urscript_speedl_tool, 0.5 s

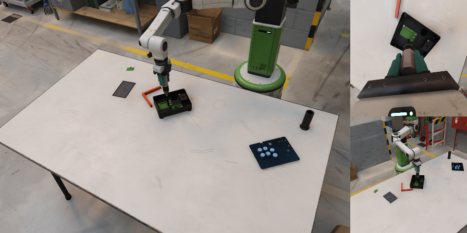R -142 926 1137, 1 100 -1, 56 0 83, 33. Base. Camera 1897, -7 73 68, 100 9 0

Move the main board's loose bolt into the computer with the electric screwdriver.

speedl(in_tool([0.001, 0.003, 0.005, 0.00, 0.00, 0.00]), a=5)
rq_move(255)
set_base([0.000, 0.000, 0.000])
